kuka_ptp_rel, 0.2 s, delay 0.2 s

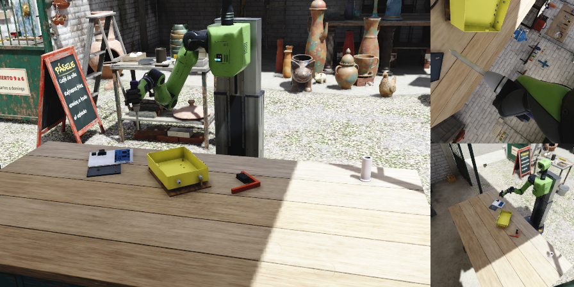R joints 7 25 130 -60 -66, 560 -314 1074, 69 -71 -14, 70 70 -14, 0, tips 36 64 103, 20 35 72, 6 34 72, -9 30 67. Torso joints 717. Base. Camera 2144 785 1590, -86 -36 -37, -37 93 -3

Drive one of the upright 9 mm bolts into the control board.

PTP_REL {A1 1.67, A2 1.89, A3 -6.16, A4 2.62, A5 0.99}
